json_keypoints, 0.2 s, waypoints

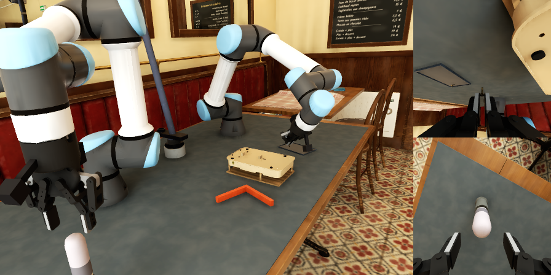R 473 -719 994, -1 0 -100, -89 -45 1, 61. L 506 161 865, -54 46 -70, -64 -77 -1, 6. Camera 913 -887 1257, -59 74 -32, 79 61 -6
{"right": {"points": [474.7, -719.6, 1114.2, 509.3, -700.8, 993.9, 437.2, -737.1, 994.6]}, "left": {"points": [570.9, 105.2, 948.8, 497.5, 150.6, 864.5, 514.0, 170.6, 864.9]}}

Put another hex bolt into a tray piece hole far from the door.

{"right": {"points": [474.6, -720.0, 1114.1, 509.5, -700.8, 993.8, 436.9, -737.4, 994.4]}, "left": {"points": [615.5, 77.2, 939.3, 521.6, 114.5, 873.9, 530.8, 132.3, 873.9]}}
